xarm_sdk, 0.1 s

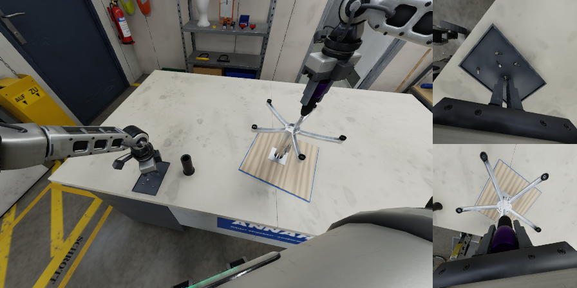R 400 -408 308, 0 0 -100, 0 -100 0, 37. L 490 111 15, 0 0 -100, 100 6 0, 9. Base. Head -18 50. Camera 113 -24 571, 61 -20 -77, -31 -95 0
right.set_servo_cartesian([400.3, -408.4, 308.1, 179.9, 0.2, -0.2])
right.set_gripper_position(283)
left.set_servo_cartesian([490.2, 111.5, 15.0, 179.9, 0.2, 93.4])
left.set_gripper_position(69)
base.move(0.0, 0.0, 0.0)
head.move(-18.0, 50.0)

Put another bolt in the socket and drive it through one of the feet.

right.set_servo_cartesian([400.2, -408.4, 308.1, 179.7, -0.3, -0.2])
right.set_gripper_position(207)
left.set_servo_cartesian([490.2, 111.4, 14.0, 179.8, 0.2, 93.4])
left.set_gripper_position(0)
